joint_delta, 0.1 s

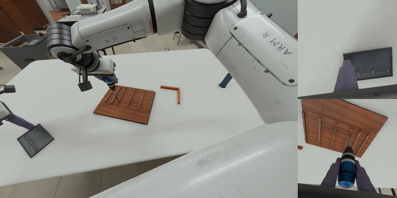R joints 112 -3 -109 78 -96 82 -77, 563 17 180, 49 -20 -85, 38 92 0, 37. L joints 70 53 -67 65 76 -91 137, 540 453 32, 0 0 -100, -79 -62 0, 0. Torso joints 288. Base. Head -20 50. Camera 143 -26 493, 60 -22 -77, -34 -94 0

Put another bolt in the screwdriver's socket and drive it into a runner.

R500500500500499500500490 L497499500498499504499501 B500500500
